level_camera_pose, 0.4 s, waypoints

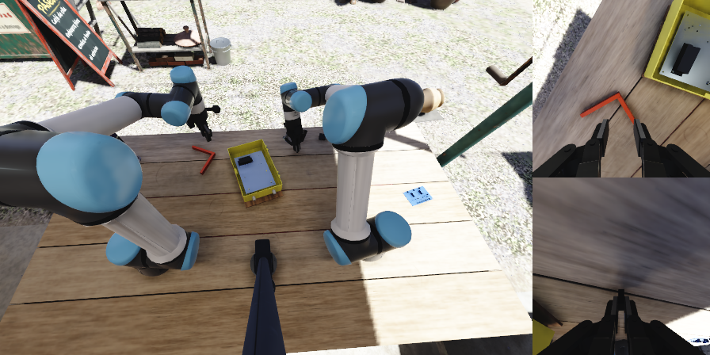R 155 803 643, 21 86 -46, 91 0 42, 7. L -270 677 609, 0 100 0, 62 0 -78, 34. Camera 847, 0 87 50, 100 0 0
R539701411521586454591500542007 L432669402500600500562500422034

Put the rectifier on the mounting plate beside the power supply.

R523681403487585448577542549001 L462662392517592537550524417034
